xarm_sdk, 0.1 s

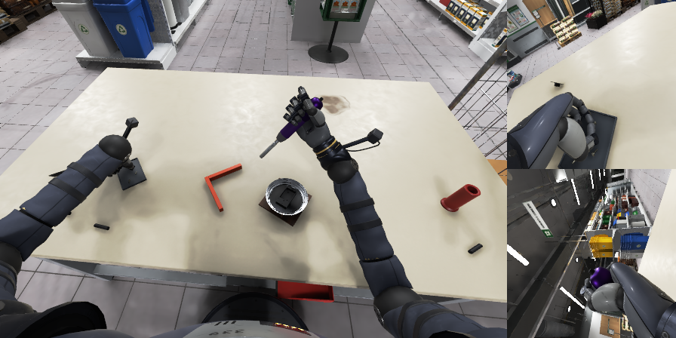R 551 -55 1078, -7 70 71, 99 16 -5, 0, tips 35 60 105, 20 36 72, 5 35 71, -9 32 64, -22 31 61. L 549 476 766, 22 -5 -97, -17 -99 1, 0, tips 18 -40 105, 19 -53 107, 6 -45 64, -11 -42 58, -22 -41 52. Base. Camera 125 5 1360, 60 4 -80, 7 -100 0
right.set_servo_cartesian([550.8, -54.7, 1077.6, -4.0, -44.4, -78.2])
right.set_gripper_position(0)
right.move_thumb(34.5, 60.3, 104.7)
right.move_index(19.5, 35.7, 72.1)
right.move_middle(5.4, 35.2, 71.3)
right.move_ring(-9.2, 32.1, 64.2)
right.move_little(-21.9, 31.0, 60.9)
left.set_servo_cartesian([548.8, 476.3, 765.9, 179.5, -13.0, -9.5])
left.set_gripper_position(0)
left.move_thumb(18.0, -40.0, 104.9)
left.move_index(19.0, -53.4, 106.8)
left.move_middle(6.4, -44.7, 64.2)
left.move_ring(-10.5, -41.9, 57.5)
left.move_little(-21.8, -41.3, 52.4)
base.move(0.0, 0.0, 0.0)

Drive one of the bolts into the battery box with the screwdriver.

right.set_servo_cartesian([550.5, -54.3, 1078.3, -4.1, -44.5, -78.2])
right.move_thumb(33.3, 71.4, 98.4)
right.move_index(21.6, 44.0, 51.7)
right.move_middle(6.4, 41.2, 51.2)
right.move_ring(-9.9, 43.1, 52.2)
right.move_little(-22.7, 41.8, 49.6)
left.set_servo_cartesian([548.8, 476.4, 768.9, 179.5, -13.0, -9.4])
left.move_thumb(18.1, -41.5, 104.2)
left.move_index(19.0, -51.5, 105.7)
left.move_middle(6.3, -44.1, 65.0)
left.move_ring(-10.5, -41.8, 57.6)
left.move_little(-21.4, -41.1, 52.6)
